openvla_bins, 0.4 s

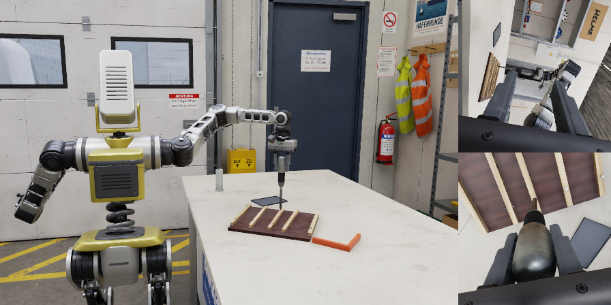R 219 66 1530, 0 98 17, -90 -8 43, 35. L -539 34 1691, 98 -3 19, 0 -98 -17, 40. Base. Camera 1301, 0 -98 -17

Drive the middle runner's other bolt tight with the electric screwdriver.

128 130 128 128 128 128 58 128 128 128 128 128 128 93 128 128 128
